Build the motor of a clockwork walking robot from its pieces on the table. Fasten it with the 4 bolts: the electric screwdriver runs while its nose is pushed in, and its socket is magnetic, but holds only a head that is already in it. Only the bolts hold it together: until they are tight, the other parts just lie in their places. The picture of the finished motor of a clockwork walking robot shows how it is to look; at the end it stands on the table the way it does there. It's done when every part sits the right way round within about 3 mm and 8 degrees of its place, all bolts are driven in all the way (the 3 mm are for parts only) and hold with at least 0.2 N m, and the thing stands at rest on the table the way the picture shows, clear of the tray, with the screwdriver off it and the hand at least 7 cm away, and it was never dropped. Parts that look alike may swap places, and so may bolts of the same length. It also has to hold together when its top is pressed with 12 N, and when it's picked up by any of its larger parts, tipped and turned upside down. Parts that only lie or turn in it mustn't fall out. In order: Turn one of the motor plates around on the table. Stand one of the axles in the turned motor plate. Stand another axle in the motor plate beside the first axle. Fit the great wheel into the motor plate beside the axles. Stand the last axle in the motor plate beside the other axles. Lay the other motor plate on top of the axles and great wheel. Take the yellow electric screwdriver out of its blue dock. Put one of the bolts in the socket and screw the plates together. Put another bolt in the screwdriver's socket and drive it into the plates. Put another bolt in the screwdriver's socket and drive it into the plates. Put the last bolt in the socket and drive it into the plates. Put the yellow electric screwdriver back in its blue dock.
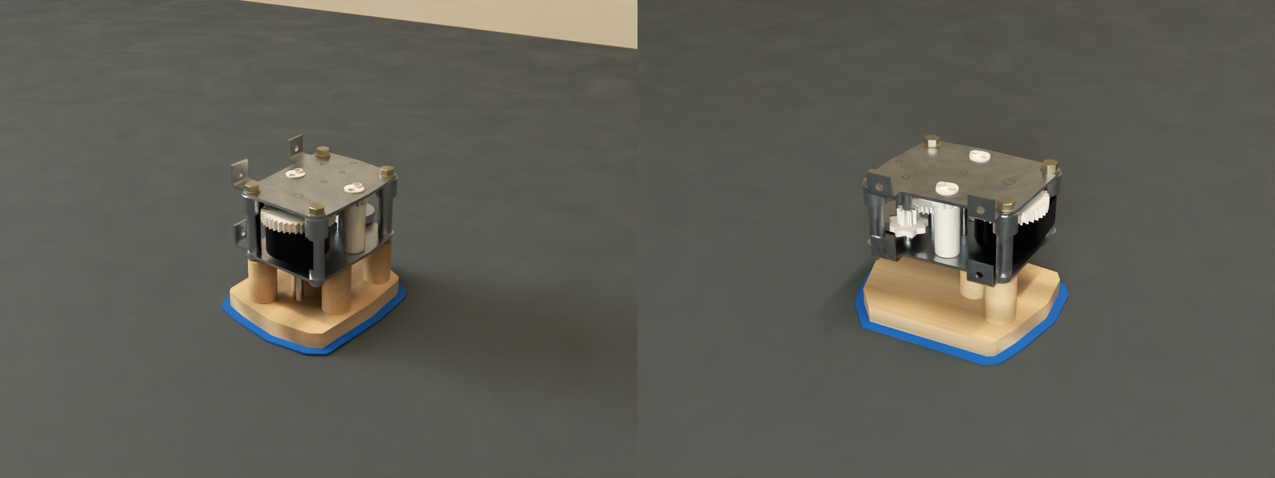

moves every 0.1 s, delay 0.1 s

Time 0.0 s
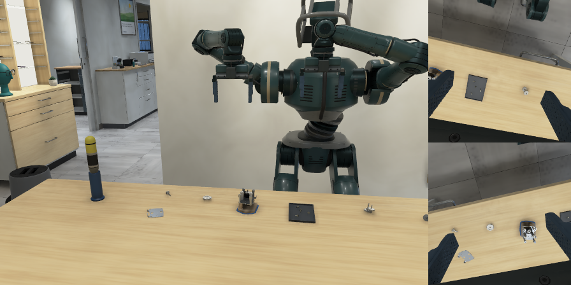C516 R515551558500600500598501480110e490499630 L588545544500600501598501479110e659515532

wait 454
B500498500
B501494500
B502489500
B503485500
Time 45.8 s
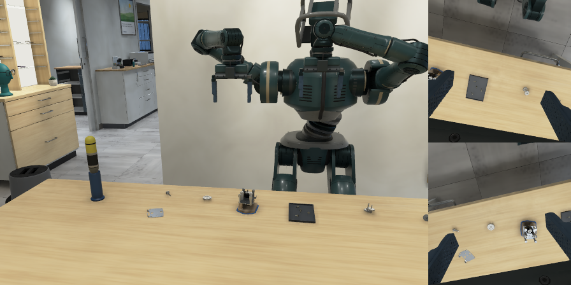C516 R513551559499600500598501480110e488499630 L585545545499600501598501479110e656515532

B504481500
B505477500
B505473500
B505470500
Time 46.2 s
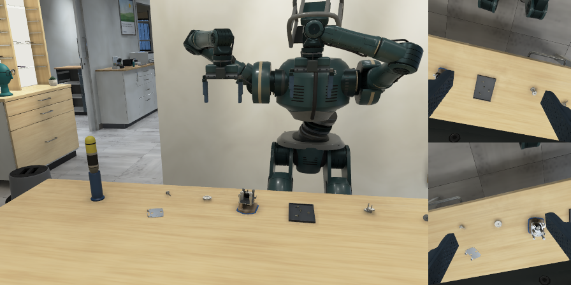C516 R505551558499600500598501480110e482499630 L577545544499600501598501479110e650515532

B506467500
B507465500
B507464500
B507462500
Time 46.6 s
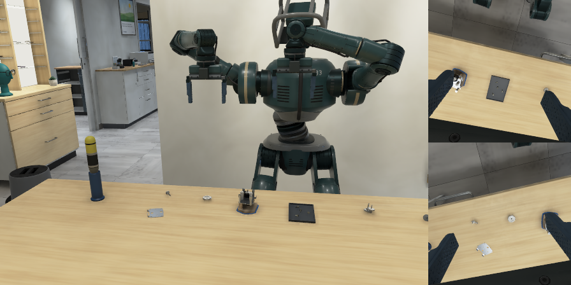C516 R490551559499600500598501480110e467499630 L563545545499600501598501479110e636515533

B507462500
B507462500
B507463500
B507464500
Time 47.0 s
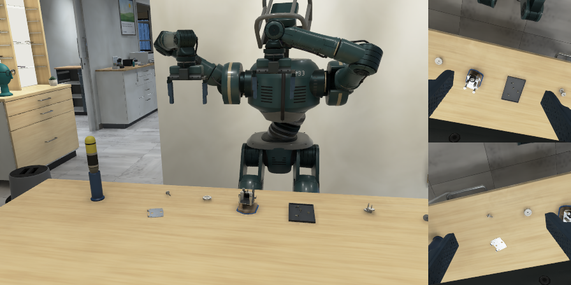C516 R473551559500600500598501480110e451499630 L546545545500600501598501479110e619515533

B506465500
B506467500
B505470500
B505474500
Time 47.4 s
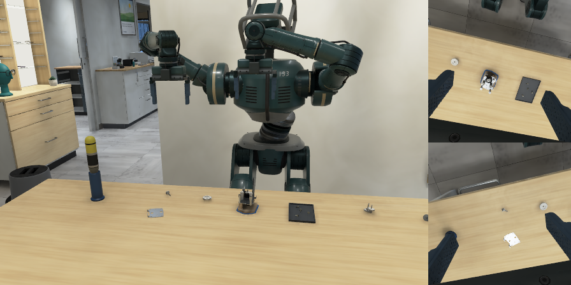C516 R457551559500600500598500480110e432499631 L529545545500600501598501479110e600515533

B504477500
B504481500
B503485500
B502490500
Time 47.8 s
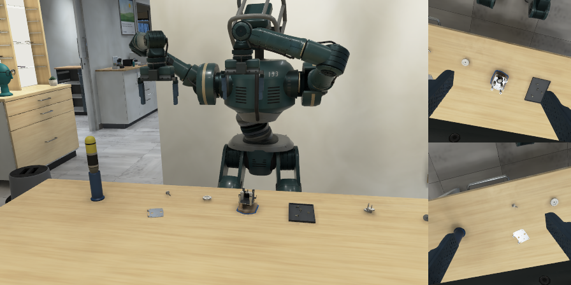C516 R448551560500600500598500480110e424499631 L521545546500600501598501479110e592515533

B501494500
hold
hold
hold
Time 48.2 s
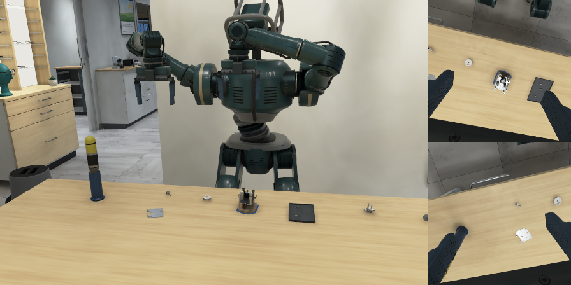C516 R447551560500600500598500480110e422499631 L519545546500600501598501479110e590515534

hold
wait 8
R500499500
R500495500 L500495500
R500487500e500487500 L500487500e500487500
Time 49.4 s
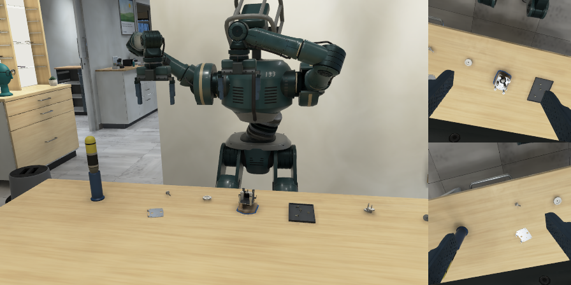C516 R447550560500600500598500480110e422499631 L519545546500600501598501479110e590515534

R500481500e499479500 L500480500e500479499
R500480500e498477500 L500480500e500478499
R500486500 L500487500
L500495500
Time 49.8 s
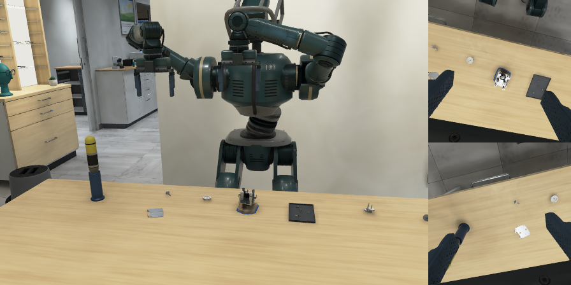C516 R447542560500600500598501480110e422491631 L519536546499600501598501479110e590507534

hold
hold
hold
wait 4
R499500500500501500500
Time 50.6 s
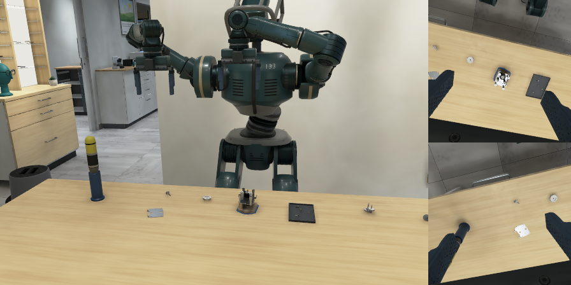C516 R447542560500600500598501480110e423491631 L519536546499600501598501479110e590507534

R497500501499503500500
R494499502499507500500
R491499503499511499500
R488500504498515499500
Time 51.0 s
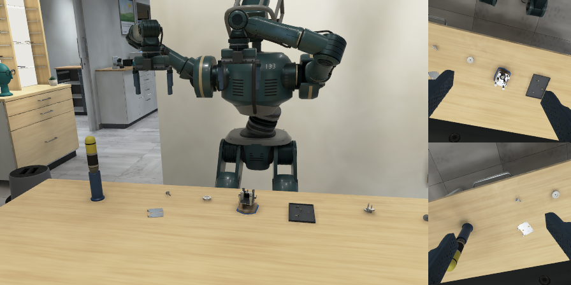C516 R444542560500600499596500471110e422492633 L519536546499600501598501479110e590507534

R486500505497518498500
R485500506497521498500
R483501507497524497500e496511516
R482503507498527496500
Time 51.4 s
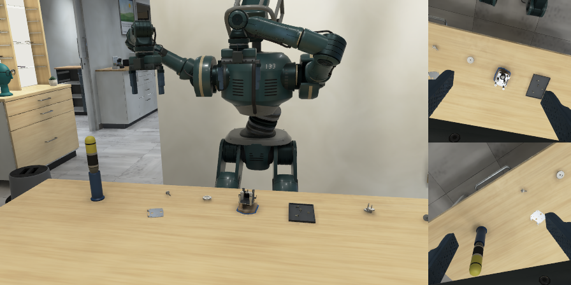C516 R438542563502600494582495443110e420497639 L519536546499600501598501479110e590507534

R482504507498529495500
R482506507498531494500
R484508507498533493500
R486510505498534492500e492527512
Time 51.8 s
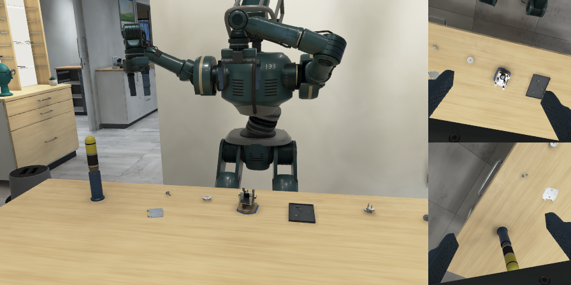C516 R430544566508599488547486413110e417505646 L519536546499600501598501479110e590507534

R488512503499534491500e491530508
R491514500501534490500e492530504
R494515497502534490500e492529500 L500500500
R498515494502534490500e492529497
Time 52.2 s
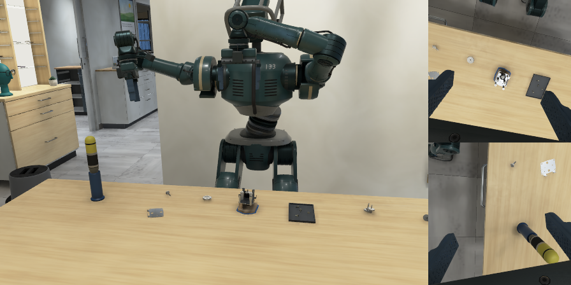C516 R426550567515597482497483402110e413519648 L519536546499600501598501479110e590507534

R502515491503533490500e493528493
R505515488504532489500e494527487
R508513485505530490500
R511510482505529491500
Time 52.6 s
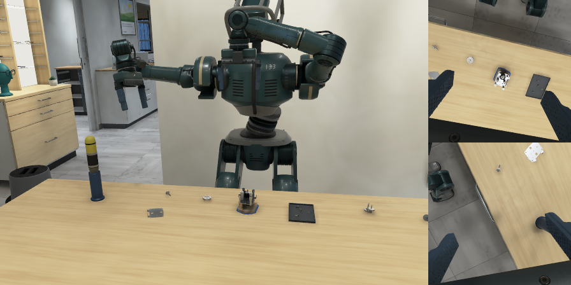C516 R429556562521596479450492414110e411530643 L519536546499600501598501479110e590507534

R514508481505528492500e496517477
R516506479506527493500e497511475
R517503479506526495500e498506473 Le500501500
R517501479505525497500e499504473
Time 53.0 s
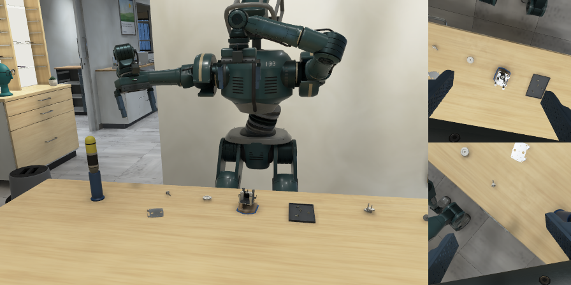C516 R434559554522595478423503436110e409535635 L519536546500600501598501479110e590506533

R518495478505527498500e500500469
R519491478504525499500e501493469
R517495482504522500500e502492474
R514493483502521502500e503490476 Le499503502
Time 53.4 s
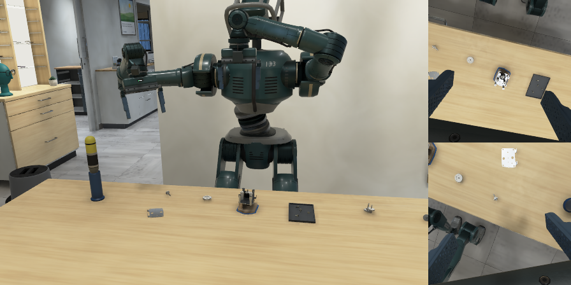C516 R442558546517596478406508467110e409536623 L520536546500600501598501479110e590506533

R512493485501520502500e503489479
R510491487501519503500e504489481
R510491489500517503500e504486483 Le500500502
R508492490499515503500
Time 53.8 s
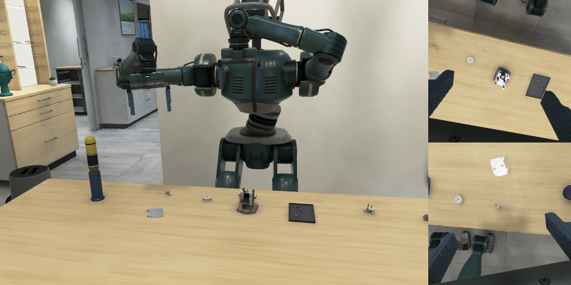C516 R447554539505597476400504498110e411530612 L519536546499600501598501479110e590506533

R506492492499513502500e504489488
R505492493499511502500
R504495495499509503500e503489494
R502496496499507502500
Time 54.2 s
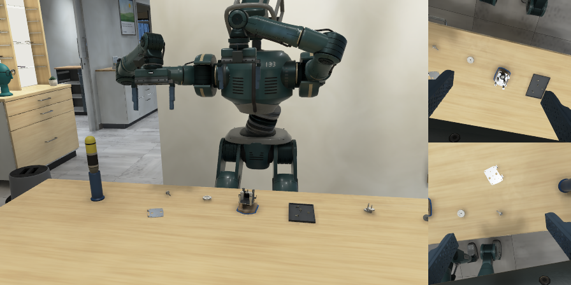C516 R449551536498597474401501514110e412526608 L519536546500600501598501479110e590506533

R501496497499505501500
hold
hold
R500500500
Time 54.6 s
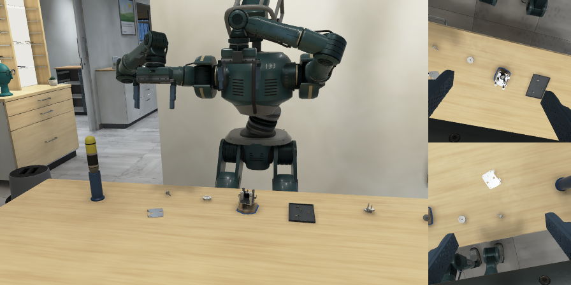C516 R450550535495596474402500520110e413524607 L519536546499600501598501479110e590507534

hold
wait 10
L500501499500500500470
L501507497e505497501
L502515494500501500500e509495502
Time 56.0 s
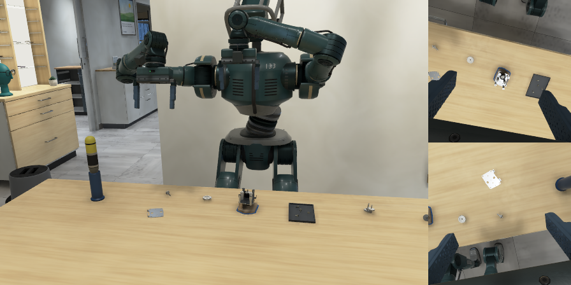C516 R450550535495596474402500519110e413524606 L519537545499600501598501479099e590507534

L503526490e512497501
L504535485500502500500
L505541482500502500500e511517493
L505544481500502500500
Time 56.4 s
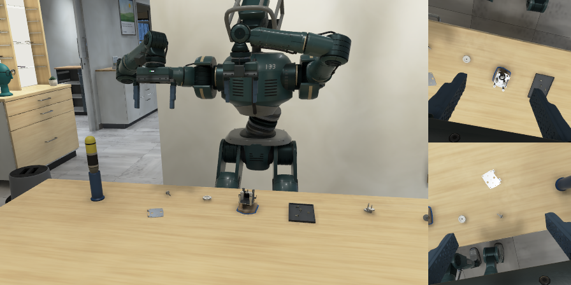C516 R450550535495596474402500519110e413525606 L521551539500600501597500477080e596509533

L506545482500502500500
L506545482500502500500
L506545481500502500500
L505545481500503500500
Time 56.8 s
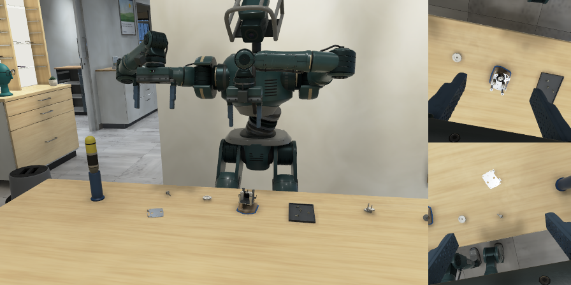C516 R450550535495596474402500519110e413525606 L524571531500600501596500474080e599520529

L505544482
L505544483499502501500
L506542483499502501500
L505537485500502500500e503515499
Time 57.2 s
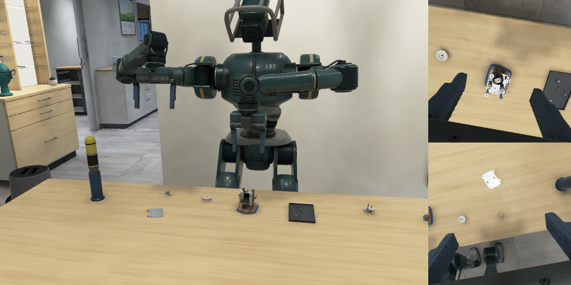C516 R450550535495596474402500519110e413525606 L525587525499600501596501471080e601528528

L504526490
L502515494
hold
L500501499
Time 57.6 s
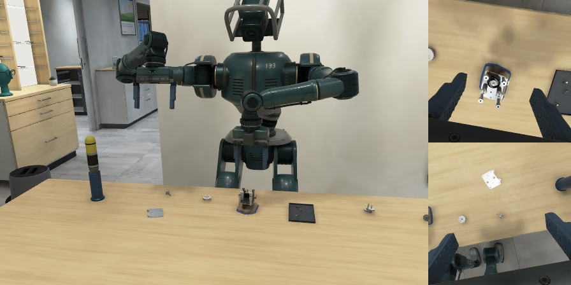C516 R450550535495596474402500519110e413524607 L527597521500600501595501469080e601533528

hold
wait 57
L500502498500501500494
L499506493
L496512487500500500500
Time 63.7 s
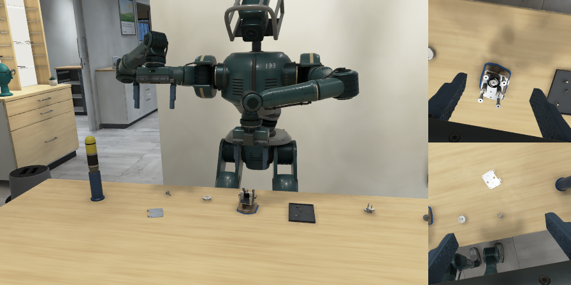C516 R450550535495596474402500519110e413524607 L527598520500600501595501469074e601534528

L493521478
L491530474
L494538478
L497542487
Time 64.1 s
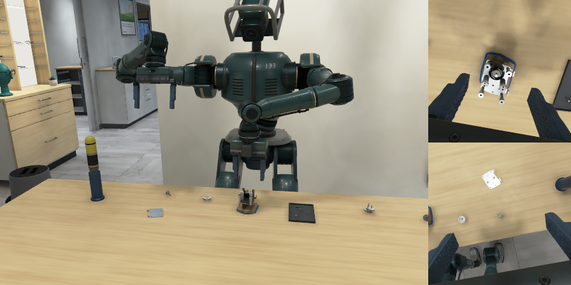C516 R450550535495596474402500519110e413524607 L524606512500600501595501469074e597539528

L499542495
L500537498
L499525500
L500514500
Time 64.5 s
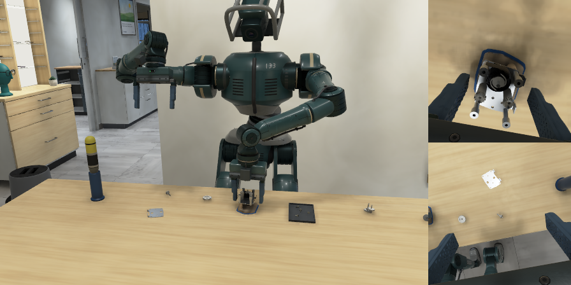C516 R450550535495596474402500519110e413524607 L523623509500600501595501469074e592548529

L500507501
hold
L500501500
L500500500500500500460
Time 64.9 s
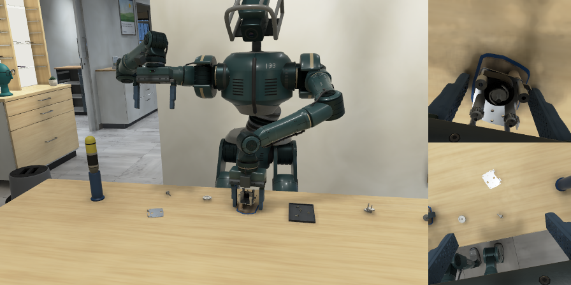C516 R450550535495596474402500519110e413524607 L523627509500600501595501469074e592550530

L500500500500500500460
L500500500500500500460
L500500500500500500460
L501500499500500500490
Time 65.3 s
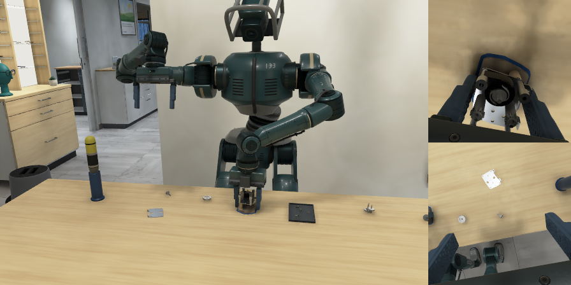C516 R450550535495596474402500519110e413524607 L523627509499600501595501469056e592550530

L501500499500500500490
L501500499500500500490
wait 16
L501499499
L501498499
L501496499500498500500
L500493499500496500500
L500493500500488500500
L499496501500481500500
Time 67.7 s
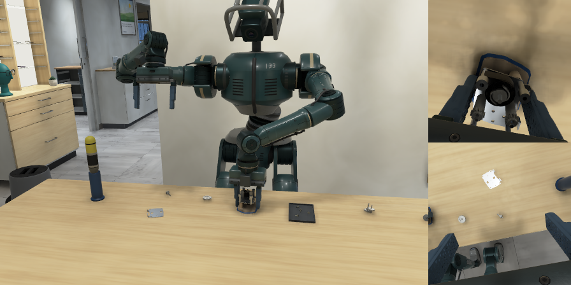C516 R450550535495596474402500519110e413524607 L523626509499600501596501471056e592550530

L499498501500473500500
L499499501500467500500
L499500502500465500500
L499500502500464500500
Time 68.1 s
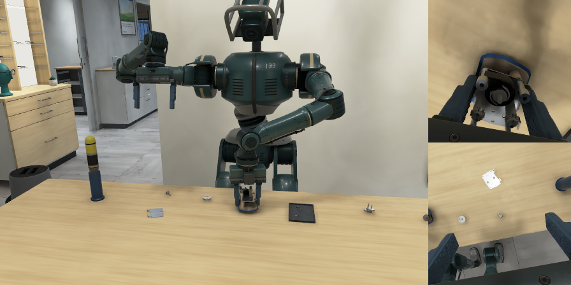C516 R450550535495596474402500519110e413524607 L522625509499600501599501515056e592550530

L499500502500464500500
L499500501500464500500
L499499501500464500500
L499499501500464500500
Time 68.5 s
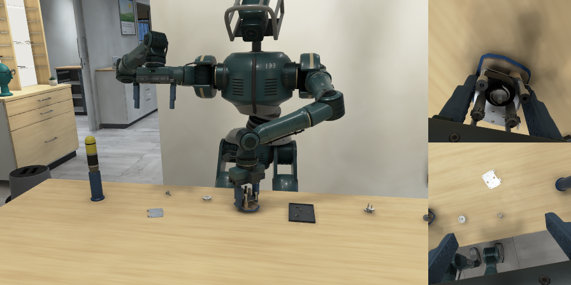C516 R450550535495596474402500519110e413524607 L522625509499600500582501558056e592550530

L499500502500464500500
L499500502500464500500
L499500502500464500500
L499500501500464500500
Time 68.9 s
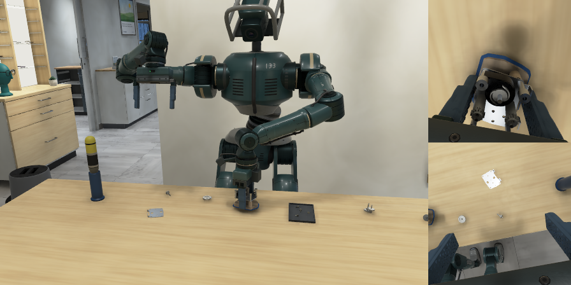C516 R450550535495596474402500519110e413524607 L521625509499600500535500594056e592551530

L499500501500464500500
L499499502500463500500
L499500502500463500500
L500500501500464500500
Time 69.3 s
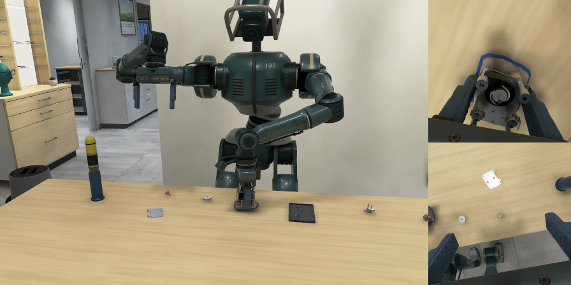C516 R450550535495596474402500519110e413524607 L521625510499600500488500599056e592552530

L499500501500464500500
L499499501500464500500e499499499
L499499502500464500500
L499499501500464500500
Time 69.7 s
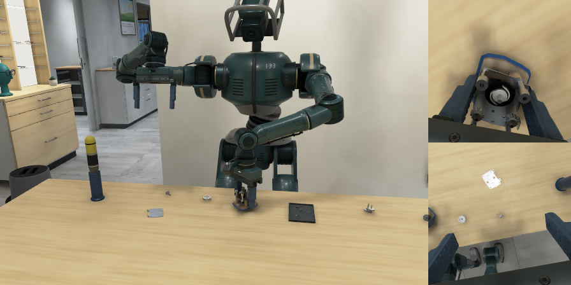C516 R450550535495596474402500519110e413525606 L522625510499600499434500575056e592553530

L499500501500466500500
L499501501500468499500
L499501501500474499500
L500502501500481500500
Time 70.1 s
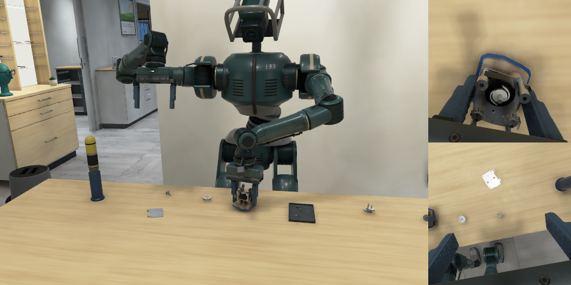C516 R450550535495596474402500519110e413525606 L521625511500600499406500535056e592554531

L500503501500489500500
L500503500500495500500
L500502500
L500502500
